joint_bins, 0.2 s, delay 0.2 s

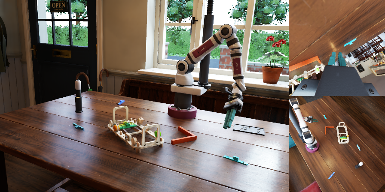R joints -79 43 125 -107 61 9, 251 307 75, 79 -1 -61, 41 75 52, 9. Camera 1375 488 471, -85 -46 -24, -49 87 3

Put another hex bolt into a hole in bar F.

117 129 131 118 128 120 30
